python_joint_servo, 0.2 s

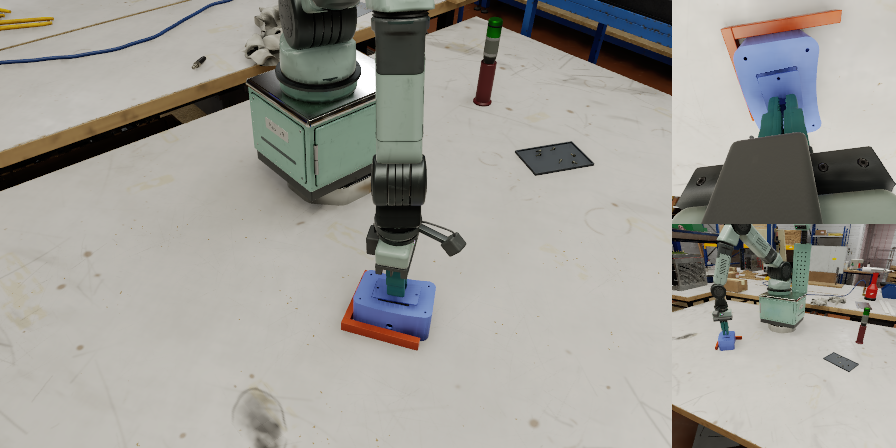R joints 18 46 -4 118 22 19 102, 383 -167 81, -1 8 -100, -57 82 7, 7. Camera 875 -688 816, -59 48 -65, 63 78 0
arm.servo_j([0.322, 0.811, -0.072, 2.057, 0.381, 0.337, 1.788])
arm.gripper.move(0.007)

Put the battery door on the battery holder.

arm.servo_j([0.324, 0.818, -0.068, 2.058, 0.384, 0.328, 1.785])
arm.gripper.move(0.000)
